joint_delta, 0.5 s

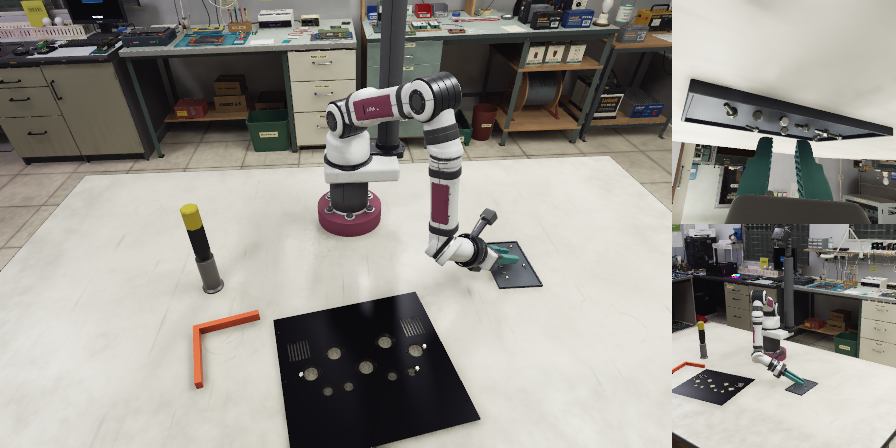R joints -30 59 112 67 71 -9, 203 356 28, -40 77 -50, -89 -46 0, 18. Camera 883 -28 675, -78 -1 -62, 2 100 -3

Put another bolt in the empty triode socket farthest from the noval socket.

R484516489519497496493
